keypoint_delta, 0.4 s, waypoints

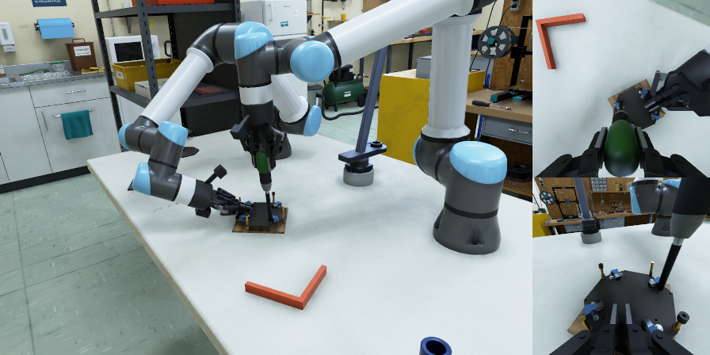R -90 491 977, 87 45 22, 23 4 -97, 8. L -23 333 920, 5 100 3, -82 2 58, 36. Camera 1295, -2 38 92, 100 5 0

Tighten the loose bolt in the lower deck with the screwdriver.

R502505501499502505501503496 L501504500508499494492500505
